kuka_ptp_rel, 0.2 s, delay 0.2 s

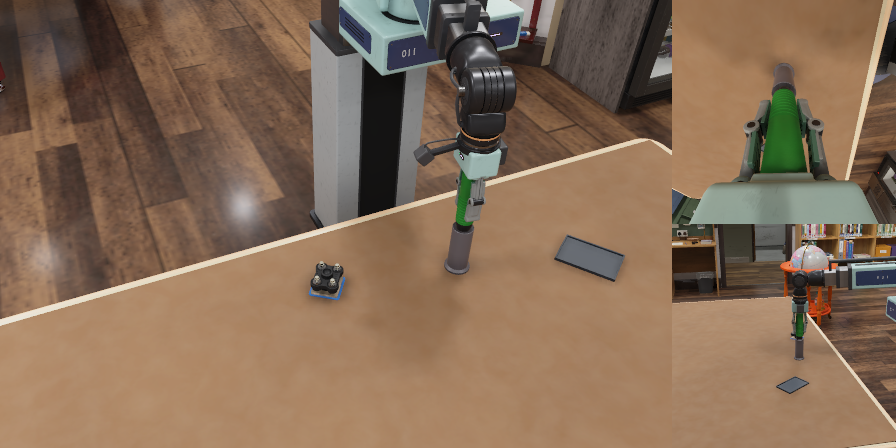R joints 18 86 31 31 1 -85 83, 548 -156 149, 0 0 -100, -98 18 0, 33. Torso joints 685. Base. Camera 1270 -720 879, -69 30 -66, 40 92 0

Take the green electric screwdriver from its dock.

PTP_REL {A1 -0.10, A2 3.62, A3 -0.1, A4 0.0, A5 0.00, A6 -3.65, A7 0.11}
GRIP(23.0)
